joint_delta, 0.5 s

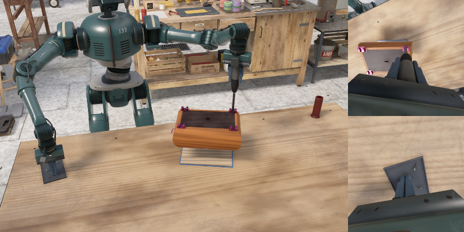R joints 83 33 -120 58 -76 58 13, 559 -308 15, 0 0 -100, 16 -99 0, 2. L joints 89 53 -56 54 69 -115 -36, 523 499 348, 1 -1 -100, 53 85 0, 32. Torso joints 408. Base. Camera 1783 12 994, -84 15 -53, 19 98 -3

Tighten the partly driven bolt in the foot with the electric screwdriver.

R505501502502503507499499 L493501497500498506494468 B500500500
